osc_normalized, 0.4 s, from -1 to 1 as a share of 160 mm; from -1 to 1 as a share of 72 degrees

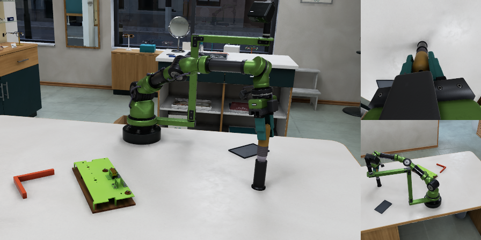R 381 492 192, 13 17 -98, 79 -61 0, 34. Camera 1586 345 612, -95 -10 -31, -12 99 4

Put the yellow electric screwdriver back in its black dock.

[0.001, 0.002, -0.008, -0.003, 0.004, 0.000, -0.20]
